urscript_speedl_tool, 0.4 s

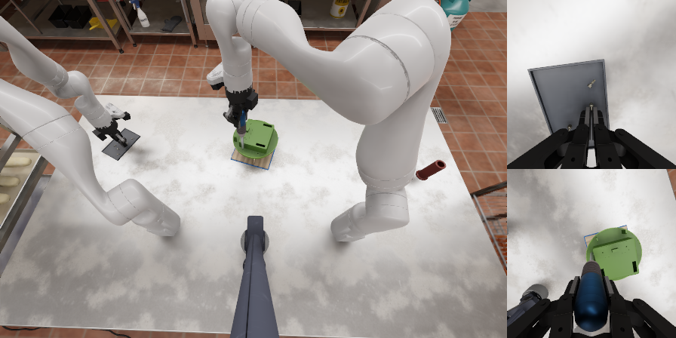R -42 535 449, -1 100 -1, 54 1 84, 34. L -581 777 515, -2 100 -3, 81 0 -58, 2. Camera 805, 0 90 44, 100 0 0

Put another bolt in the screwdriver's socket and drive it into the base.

speedl(in_tool([-0.006, -0.001, 0.001, 0.00, 0.00, 0.00]), a=5) # right
rq_move(255) # right
speedl(in_tool([0.000, 0.000, 0.000, 0.00, 0.00, 0.00]), a=5) # left
rq_move(255) # left
